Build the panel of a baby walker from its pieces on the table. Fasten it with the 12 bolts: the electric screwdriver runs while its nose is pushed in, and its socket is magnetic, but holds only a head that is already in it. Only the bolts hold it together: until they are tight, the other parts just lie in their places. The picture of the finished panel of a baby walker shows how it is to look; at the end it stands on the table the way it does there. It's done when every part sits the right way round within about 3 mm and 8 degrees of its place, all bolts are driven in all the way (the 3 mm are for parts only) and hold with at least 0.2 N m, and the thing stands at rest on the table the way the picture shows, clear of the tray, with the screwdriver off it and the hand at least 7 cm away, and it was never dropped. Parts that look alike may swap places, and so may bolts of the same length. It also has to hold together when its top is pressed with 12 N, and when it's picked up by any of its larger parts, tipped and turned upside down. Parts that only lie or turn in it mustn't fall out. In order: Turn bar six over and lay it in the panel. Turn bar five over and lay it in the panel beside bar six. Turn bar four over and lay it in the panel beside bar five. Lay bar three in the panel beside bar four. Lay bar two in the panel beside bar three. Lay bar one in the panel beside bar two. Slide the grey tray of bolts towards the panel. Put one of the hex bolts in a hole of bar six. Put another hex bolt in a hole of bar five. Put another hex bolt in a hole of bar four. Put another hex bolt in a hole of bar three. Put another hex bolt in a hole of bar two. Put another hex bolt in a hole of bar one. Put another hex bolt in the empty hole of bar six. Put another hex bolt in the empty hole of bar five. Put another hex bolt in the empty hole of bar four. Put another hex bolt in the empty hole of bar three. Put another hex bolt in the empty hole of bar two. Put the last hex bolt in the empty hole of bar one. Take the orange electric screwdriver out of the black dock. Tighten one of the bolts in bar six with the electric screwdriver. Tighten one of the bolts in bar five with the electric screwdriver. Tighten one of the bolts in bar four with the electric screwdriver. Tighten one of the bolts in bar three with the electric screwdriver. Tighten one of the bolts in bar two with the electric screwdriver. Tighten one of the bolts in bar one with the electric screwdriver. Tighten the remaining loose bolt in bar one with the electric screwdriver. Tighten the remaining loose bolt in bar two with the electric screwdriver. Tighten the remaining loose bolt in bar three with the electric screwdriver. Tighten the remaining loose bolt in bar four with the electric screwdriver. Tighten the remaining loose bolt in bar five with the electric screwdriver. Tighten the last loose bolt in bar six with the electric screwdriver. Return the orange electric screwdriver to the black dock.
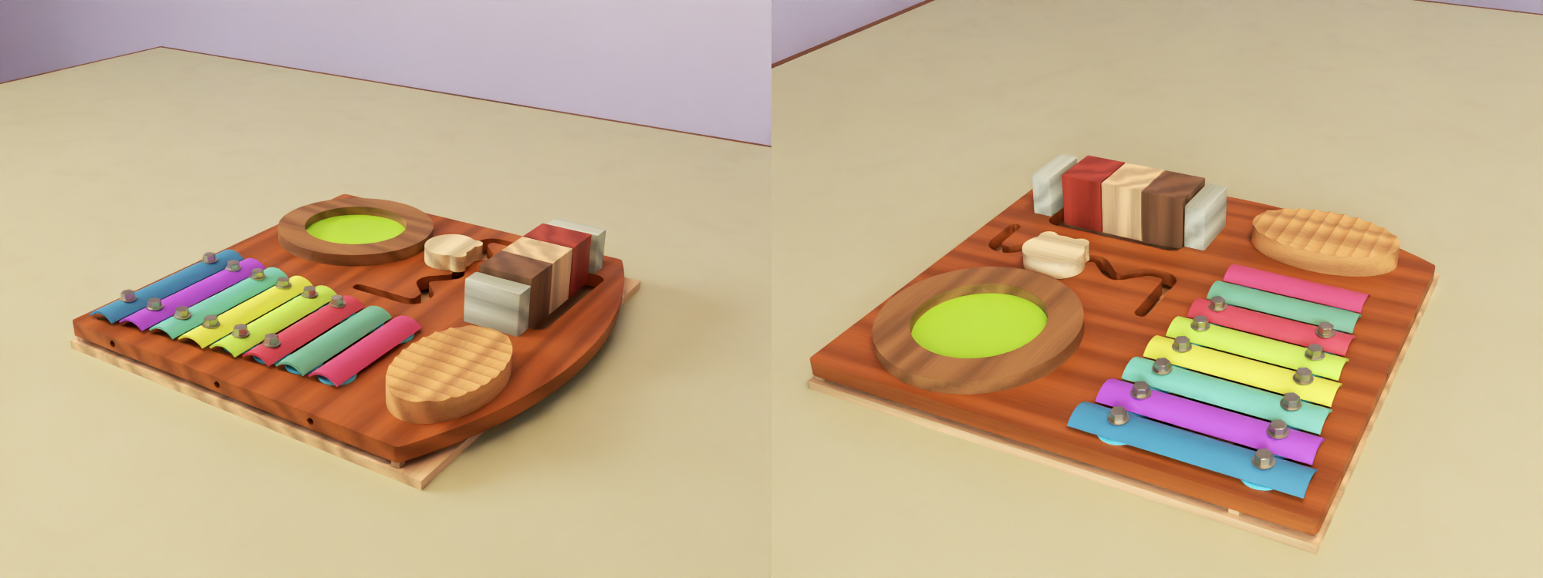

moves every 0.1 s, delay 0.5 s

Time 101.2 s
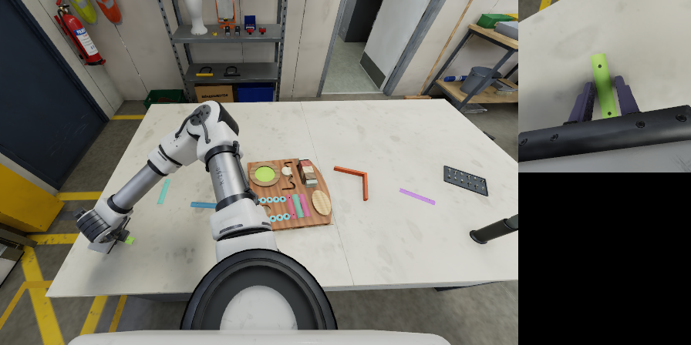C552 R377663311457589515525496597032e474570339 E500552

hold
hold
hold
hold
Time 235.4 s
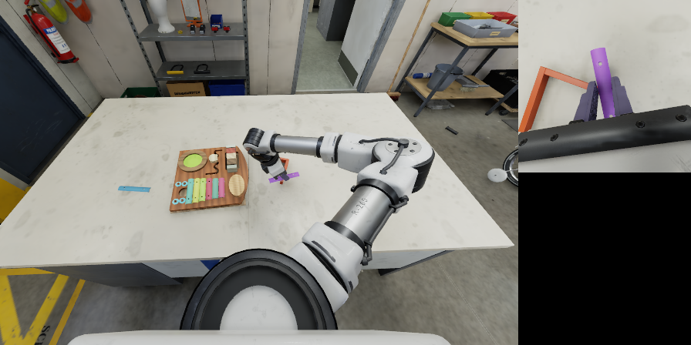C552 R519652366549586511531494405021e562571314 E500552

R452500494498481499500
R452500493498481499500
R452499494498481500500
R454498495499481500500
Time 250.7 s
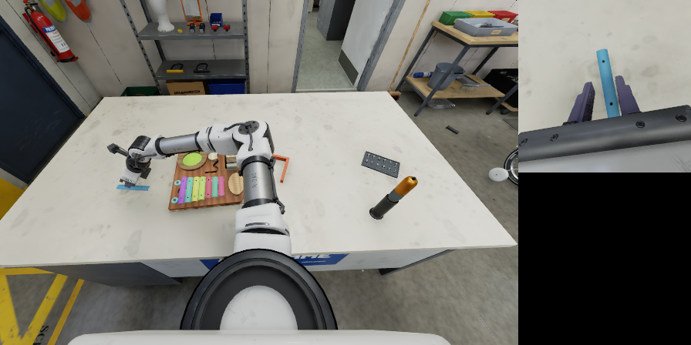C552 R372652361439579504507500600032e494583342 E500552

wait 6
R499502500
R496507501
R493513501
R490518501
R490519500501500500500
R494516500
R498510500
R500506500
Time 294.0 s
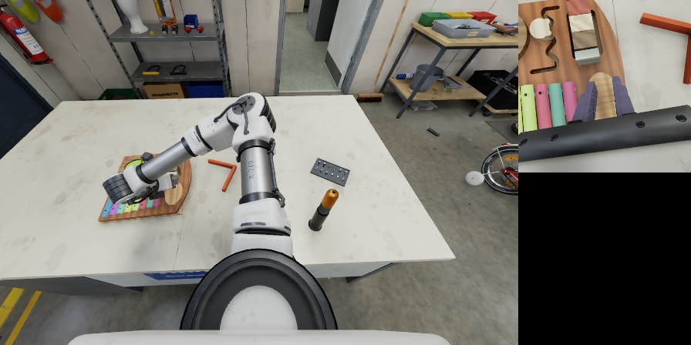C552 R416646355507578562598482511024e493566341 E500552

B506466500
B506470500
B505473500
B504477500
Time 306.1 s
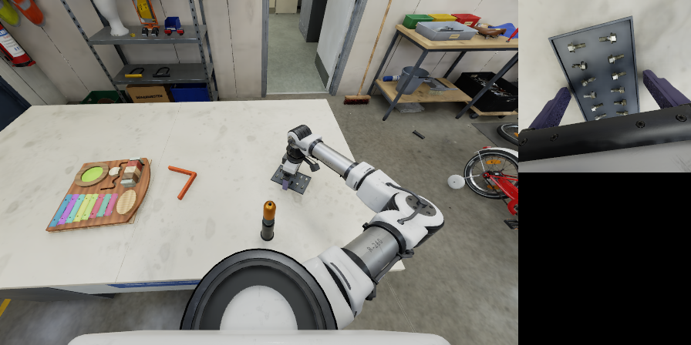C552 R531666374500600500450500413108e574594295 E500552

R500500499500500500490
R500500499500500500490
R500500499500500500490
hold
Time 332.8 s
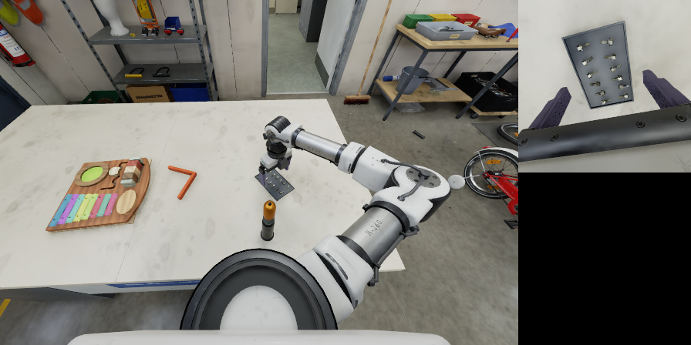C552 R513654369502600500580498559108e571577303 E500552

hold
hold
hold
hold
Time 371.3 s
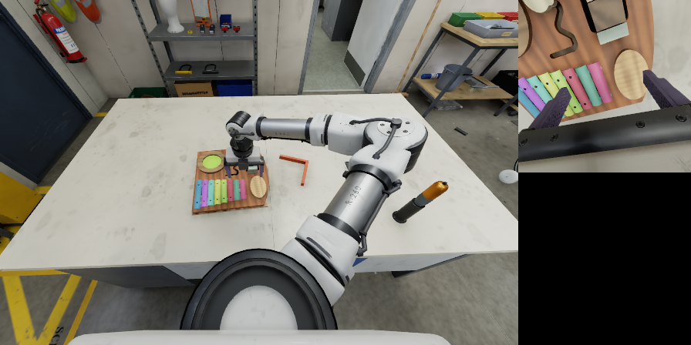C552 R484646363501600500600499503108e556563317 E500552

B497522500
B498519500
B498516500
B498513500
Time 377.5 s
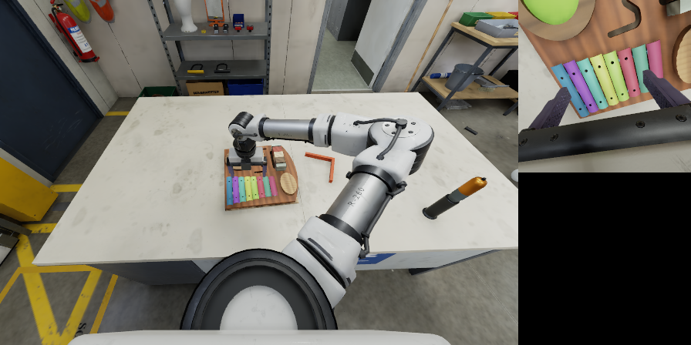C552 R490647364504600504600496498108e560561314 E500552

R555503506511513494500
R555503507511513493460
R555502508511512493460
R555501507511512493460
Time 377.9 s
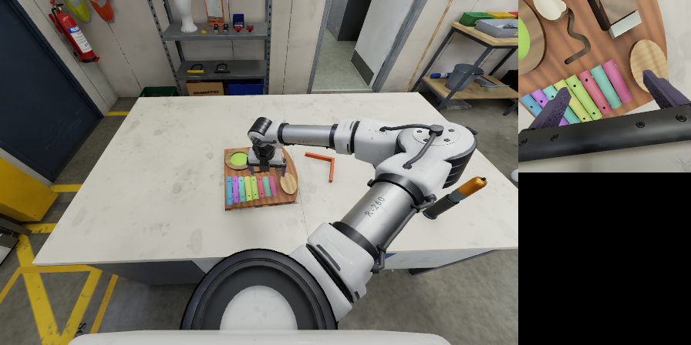C552 R511647367514598516598489481107e568557304 E500552

R556501506511513493460
R557500506511513493472
R557500506511512493500
R556501506511512493500
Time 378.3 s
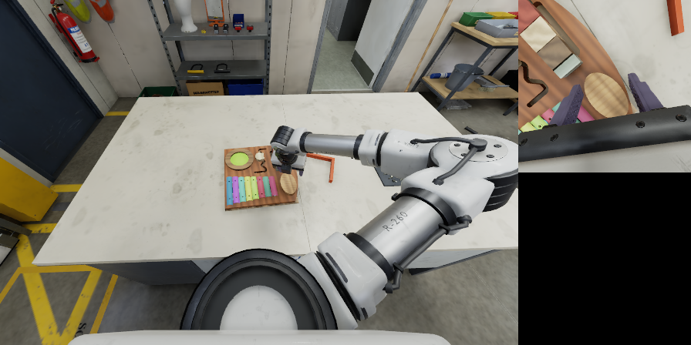C552 R534648370527592528591485461056e574555293 E500552

R554503507510512493500
R553504509510513493500e505512494
R555504508511513493500
R558503505512512493500
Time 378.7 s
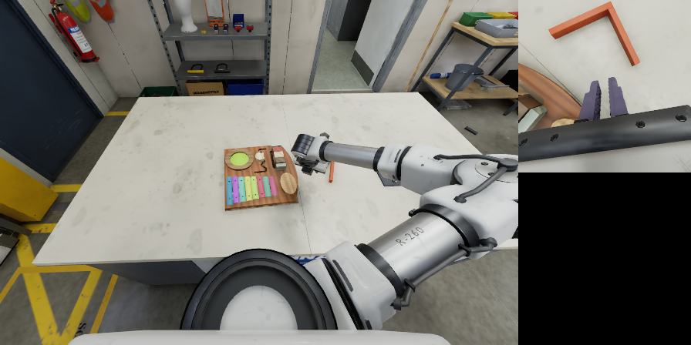C552 R558649373541584536581484443013e579557285 E500552

R559502504511512493500e505515492
R556500505511513493500
R554499505511513493500
R555500504511512493500e501517499
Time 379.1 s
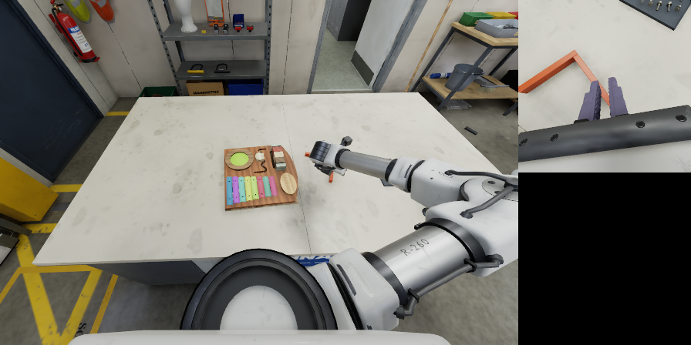C552 R581650376556574539567487427013e581563281 E500552

R549503504509510494500
R539509506507507496500
R525512507504504498500
R514515506
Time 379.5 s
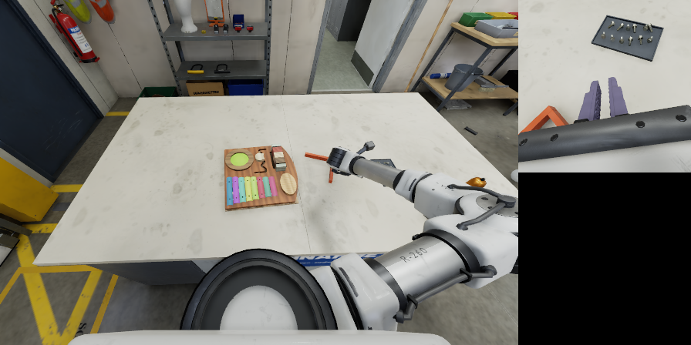C552 R605651377570561538552494415013e583570279 E500552

R505510504
R501505501
hold
hold
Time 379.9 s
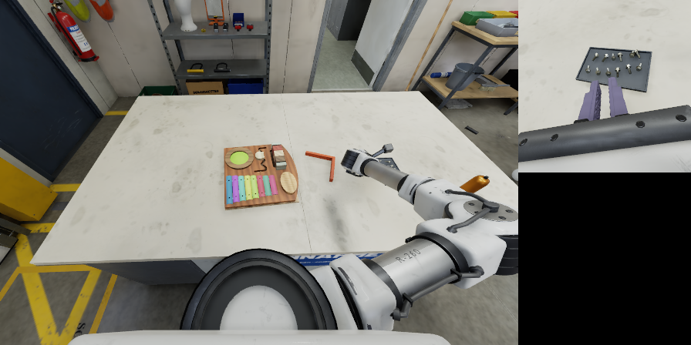C552 R622652379577553535542500409013e582575280 E500552

hold
hold
hold
hold
hold
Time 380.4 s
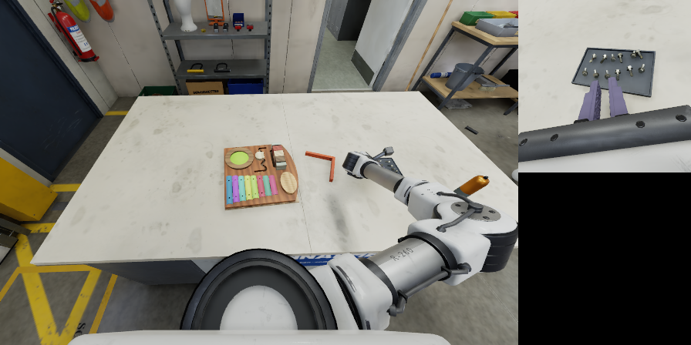C552 R623654380577553535542500409013e582578281 E500552

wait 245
R504503502500501500500
R510506503
R514509505500502500500
R516510505
R514509505
R510508504
R505505502
R502503501
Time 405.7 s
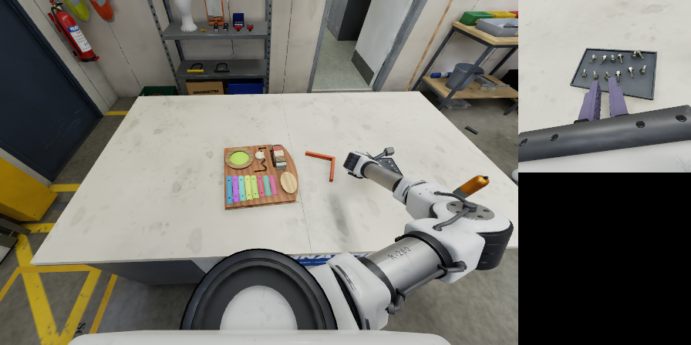C552 R627657381578553534540500408013e581580283 E500552

hold
R500501500
R500500500500500500497
hold
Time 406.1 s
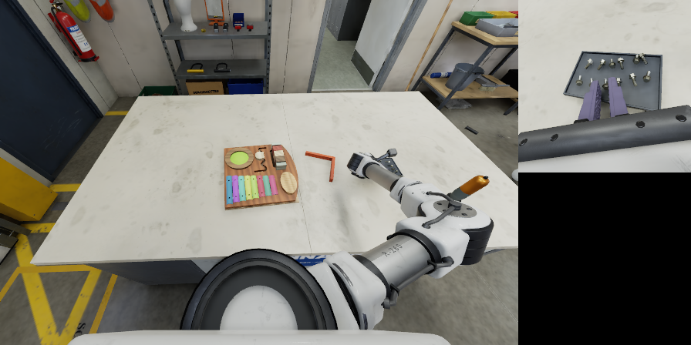C552 R631660383578553534540500408013e580583285 E500552

R500500500
R501500501500501500507
R502501501
R502501501500500500500
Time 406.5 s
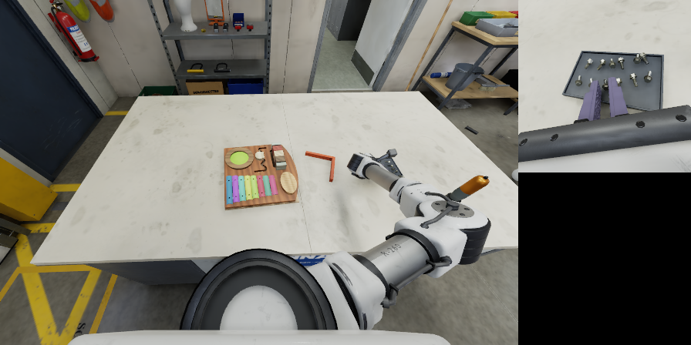C552 R631660383578553534540500408013e580584285 E500552

R502501501
hold
hold
R500500500500500500497
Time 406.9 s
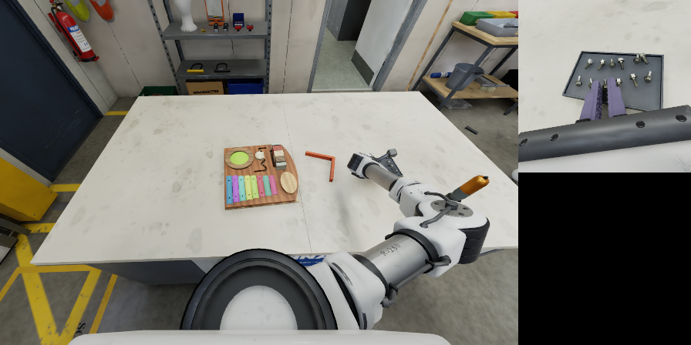C552 R632660383578553533539500408010e580584286 E500552

hold
hold
hold
hold
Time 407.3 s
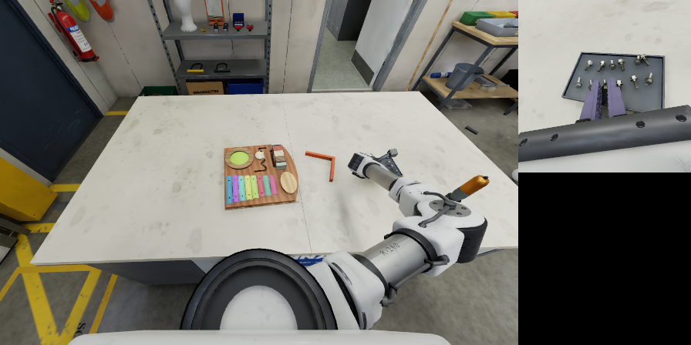C552 R632661384578553533539500408010e580584286 E500552

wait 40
R500496500
R500489499
R497481499499499500500
R492475499498499501500e503478495
R480478499496496503500
R463488500491493506500
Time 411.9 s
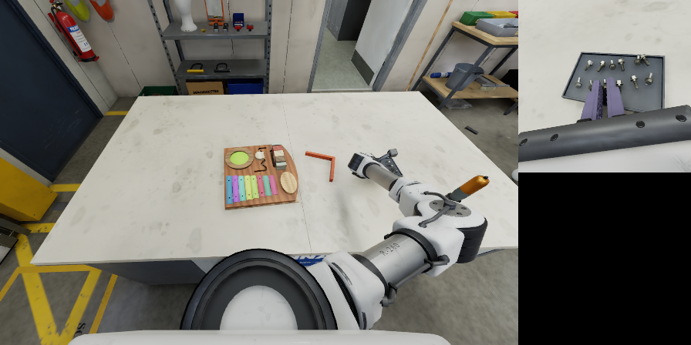C552 R632661384578553533539500408008e580584286 E500552

R451496499488490508500
R447498499487489509500e498476502
R447499495486489510500
R447499493486489510500
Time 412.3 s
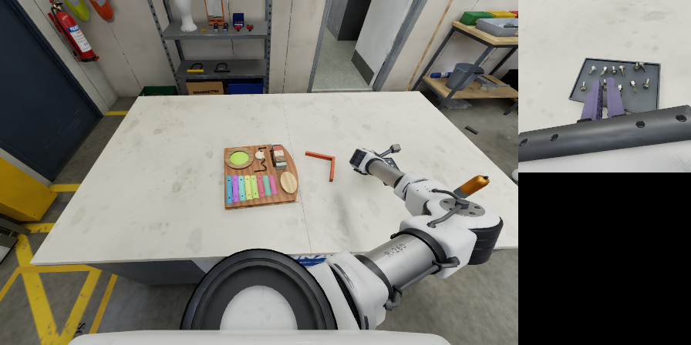C552 R630651383577554533541498409008e581576284 E500552

R446500492486489510500
R445498494486489509500
R444498494486489509500
R446498494486489510500
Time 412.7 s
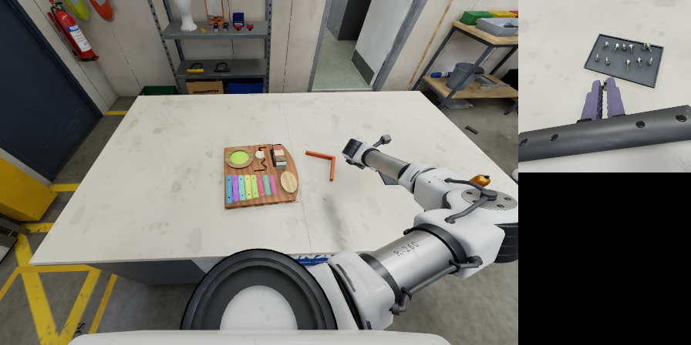C552 R610650383565568534554489416008e581567283 E500552

R447499495486490510500
R446500497487489510500
R444500496487489510500
R443499494486489510500
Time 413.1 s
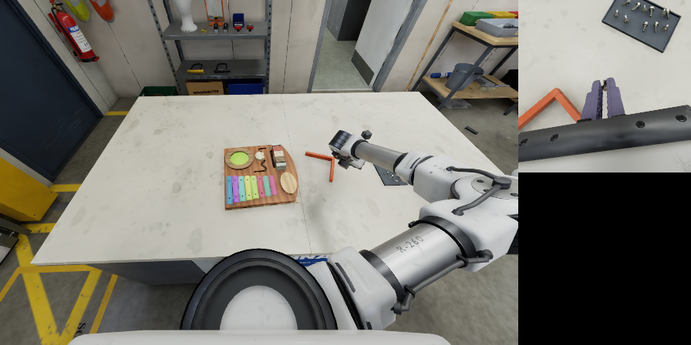C552 R588650380551582528568482429008e579561285 E500552

R444498492486489509500
R445498491486489509500
R446497491486490509500
R446496492487490510500
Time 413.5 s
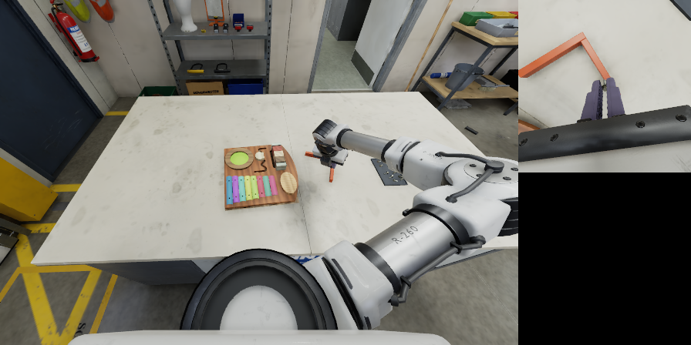C552 R565650378535592518581480445008e576560291 E500552

R445495493487489510500
R444494495486489509500
R443494496486489509500
R444495495487489509500
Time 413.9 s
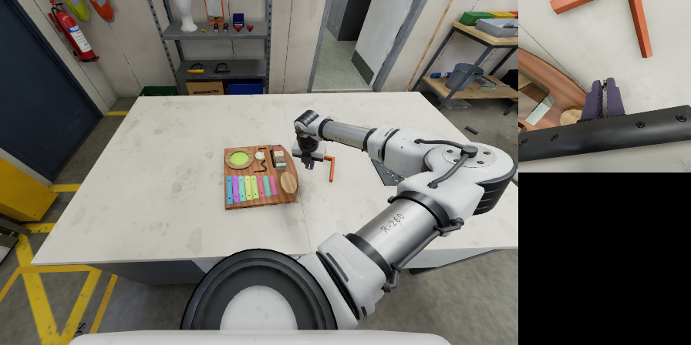C552 R542649374521598503591482462008e571560300 E500552

R451498495488490509500
R461504495490492507500
R474510496493495505500
R487514497
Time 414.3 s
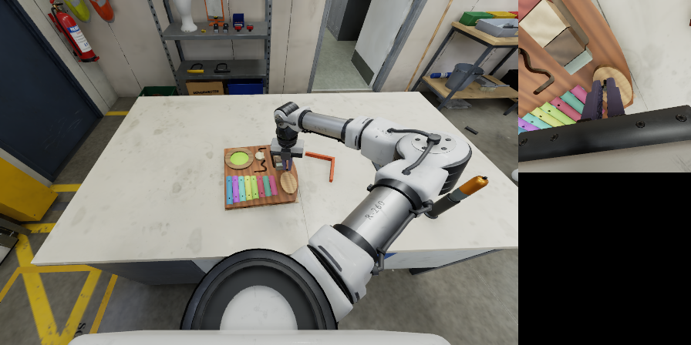C552 R519646372508599486597489480008e564564311 E500552

R496512499499499501500
hold
R500502500
hold
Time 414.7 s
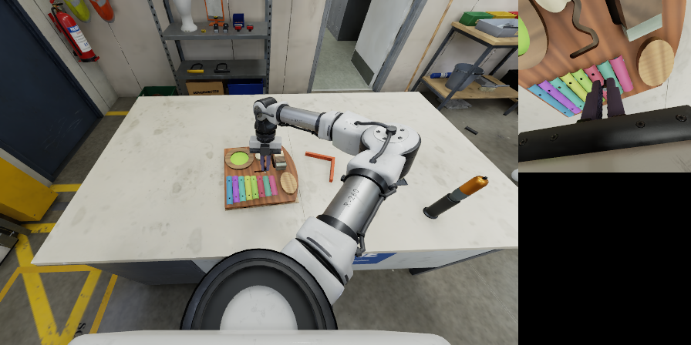C552 R500647370500596471600498494008e556569320 E500552

hold
hold
hold
hold
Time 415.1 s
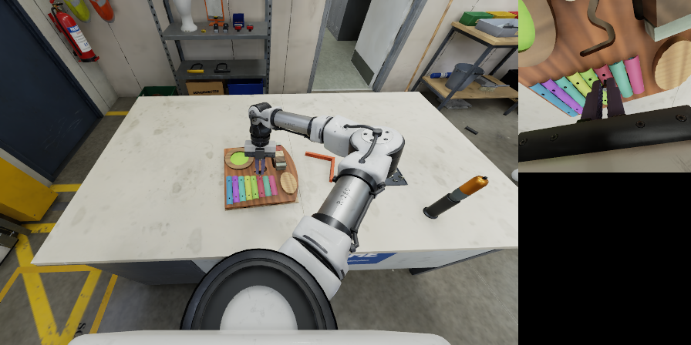C552 R498650369499595469600499495008e555571321 E500552

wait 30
R500502500
R499504500
R499505500
R499505500
R500505500
R500505500
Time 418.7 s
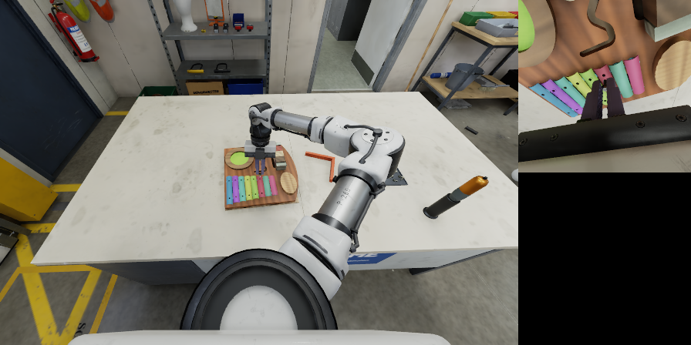C552 R498651369499595469600499495008e555571321 E500552

R500504500
R500503500
R500502500
R500503499
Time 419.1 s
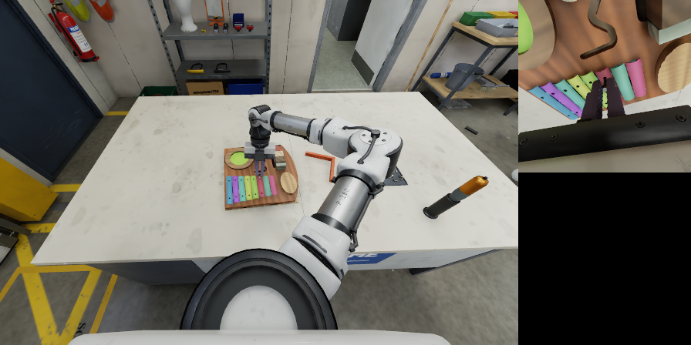C552 R497653369499595469600499495008e555573321 E500552

hold
R500500500
hold
hold
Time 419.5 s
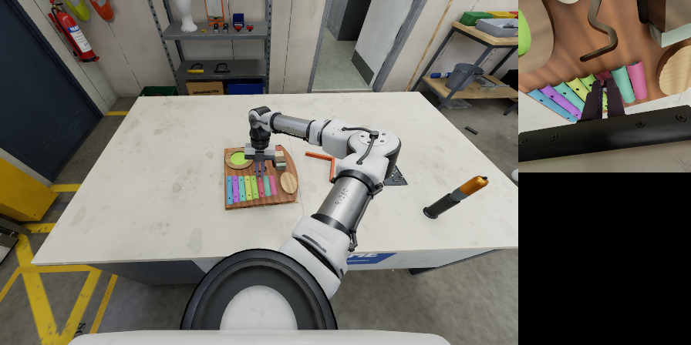C552 R498654369499595469600499495008e555573321 E500552

hold
hold
hold
hold
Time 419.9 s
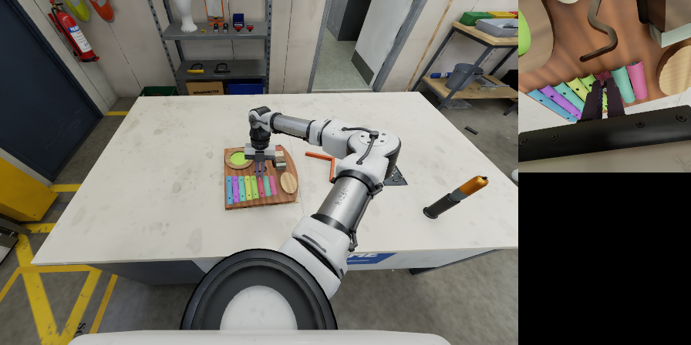C552 R498654369499595469600499495008e555573321 E500552

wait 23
R500499499
hold
hold
R500501500
hold
R500502500
R500502500
R501502500
R500502500
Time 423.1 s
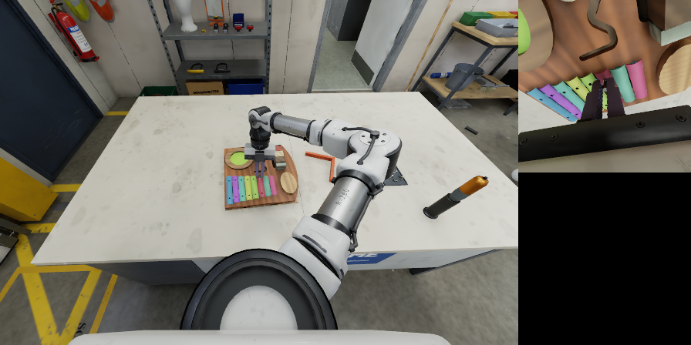C552 R498654369499595469600499495008e555573321 E500552

R500503500
R499503500
hold
R500502499
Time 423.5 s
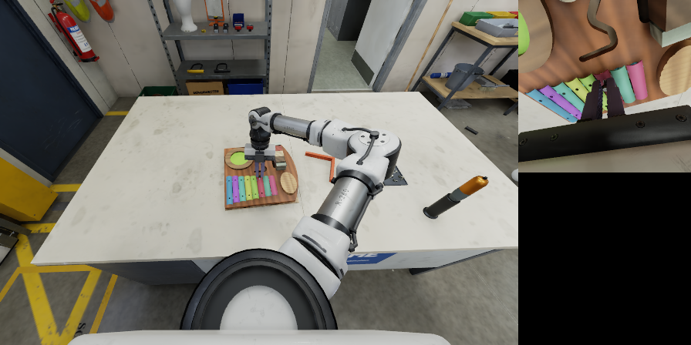C552 R498654369499595469600499495008e555573321 E500552

R500502499
R500502500
hold
R500502500
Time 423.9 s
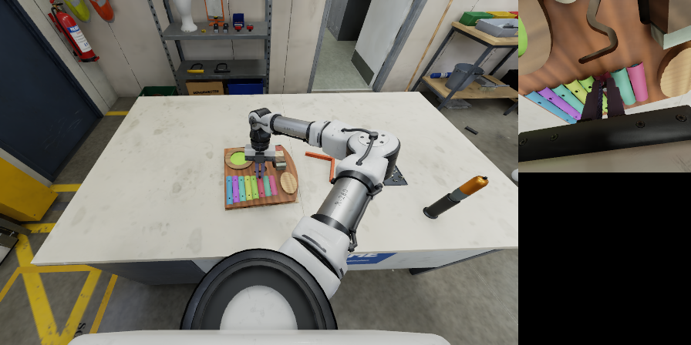C552 R498655369499595469600499495008e555574321 E500552

hold
R500500500
hold
hold
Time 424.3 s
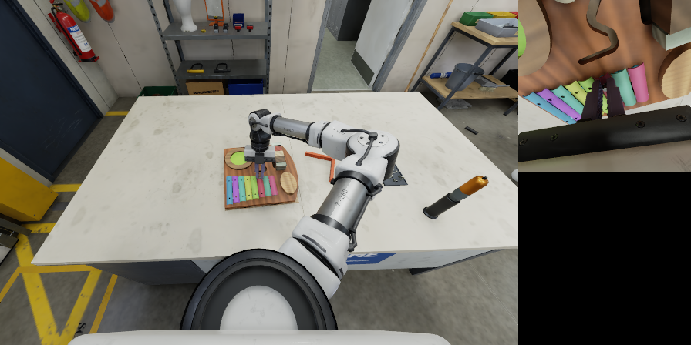C552 R498656369499595469600499495008e555574321 E500552

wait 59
R499500500
R499500500500500500505
hold
hold
hold
hold
R500496500
R500490500
R503482501501501499500
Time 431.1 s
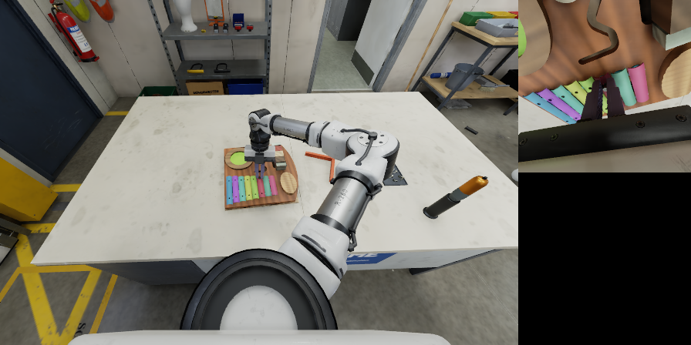C552 R497656369499595469600499495008e555574321 E500552

R508476503502502498500
R519479507504505495500
R531489511507509492500
R540496514510512490500
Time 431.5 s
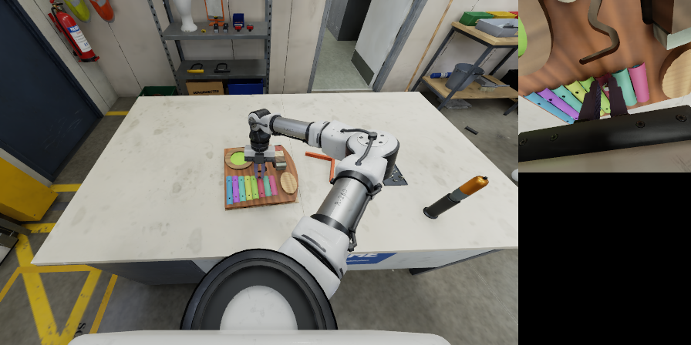C552 R497654369499595469600499495013e555573321 E500552

R543496515511513489500
R544494516511512489500
R545493516511512489500
R545494515511512489500
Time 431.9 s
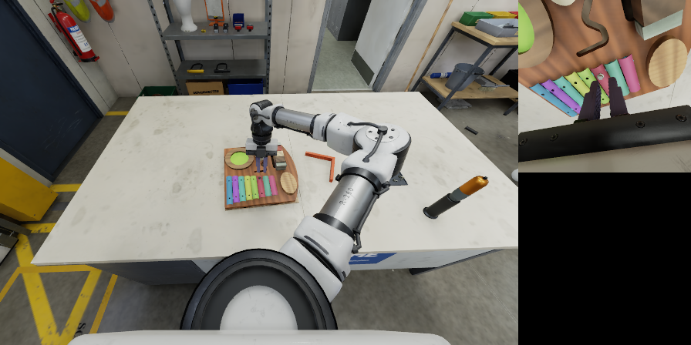C552 R503647371503596474599495490013e557566318 E500552

R544496514512512489500
R545498513512511489500
R548499512512510490500
R550499511513510490500
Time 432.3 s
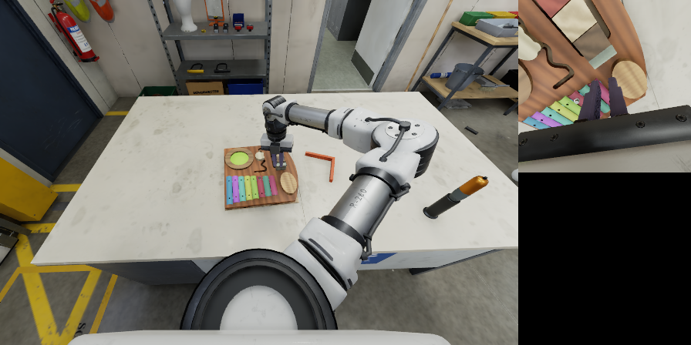C552 R521645377514598487594483471013e562560312 E500552

R550499510514510490500
R550500508514510490500
R551500506514510490500
R553500505514509490500
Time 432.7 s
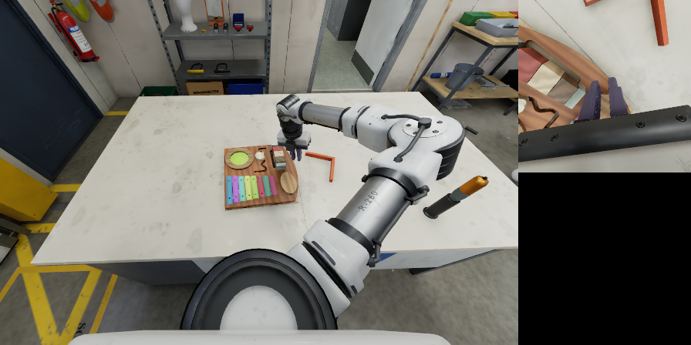C552 R540643383528596500584475452013e565556308 E500552

R555499504515508490500
R557500502516508490500
R557502501516507490500
R556505500516506490500
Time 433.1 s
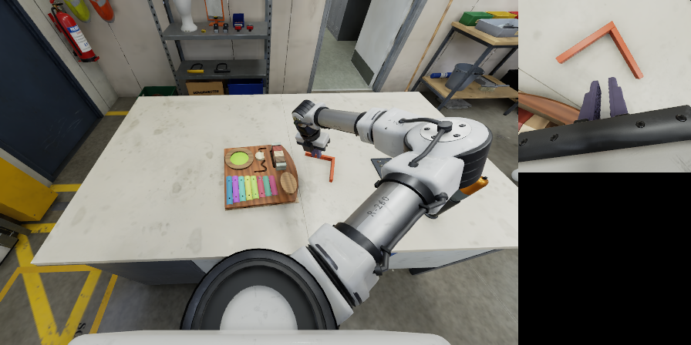C552 R561643387543590513572475435013e569554302 E500552

R556508498516505491500
R555510494516504492500
R554511490515503492500
R548515490513502493500
